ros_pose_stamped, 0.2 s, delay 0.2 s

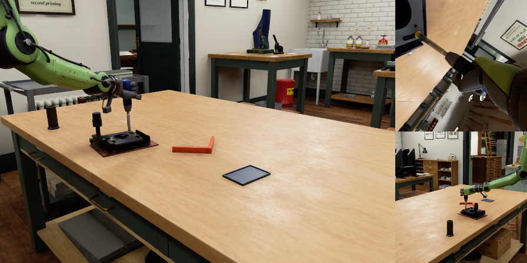R 574 -302 178, 76 -64 -15, 62 77 -16, 0, tips 36 61 104, 20 35 72, 6 33 72, -9 29 68. Base. Camera -475 -916 389, 89 34 -29, 36 -93 -1
pose: {position: {x: 0.5741, y: -0.3021, z: 0.1780}, orientation: {x: 0.201, y: 0.730, z: -0.274, w: 0.593}}
gripper: {position: 0.0000}
thumb: {thumb_x: 0.0356, thumb_y: 0.0614, thumb_z: 0.1038}
index: {index_x: 0.0197, index_y: 0.0349, index_z: 0.0718}
middle: {middle_x: 0.0056, middle_y: 0.0330, middle_z: 0.0718}
ring: {ring_x: -0.0087, ring_y: 0.0293, ring_z: 0.0679}
base: {forward: 0.0000, left: 0.0000, turn_left: 0.000}

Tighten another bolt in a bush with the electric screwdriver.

pose: {position: {x: 0.5719, y: -0.3015, z: 0.1844}, orientation: {x: 0.200, y: 0.728, z: -0.274, w: 0.595}}
thumb: {thumb_x: 0.0342, thumb_y: 0.0640, thumb_z: 0.1025}
index: {index_x: 0.0205, index_y: 0.0448, index_z: 0.0578}
middle: {middle_x: 0.0057, middle_y: 0.0419, middle_z: 0.0558}
ring: {ring_x: -0.0095, ring_y: 0.0401, ring_z: 0.0503}
